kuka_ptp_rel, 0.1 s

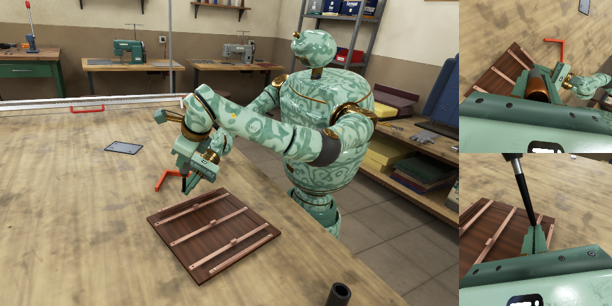R joints 69 -3 -65 77 31 -59 -144, 650 162 89, 69 54 -49, 70 -67 25, 2. L joints 107 37 -71 57 142 -110 25, 671 237 247, 12 -51 -85, -59 -73 35, 30. Torso joints 200. Base. Camera 786 879 598, -32 -83 -45, -94 32 8

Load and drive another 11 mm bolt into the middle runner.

R: PTP_REL {A1 0.04, A2 -0.10, A3 0.00, A4 -0.15, A5 0.06, A6 -0.07, A7 0.01}
R: GRIP(0.4)
L: GRIP(0.3)
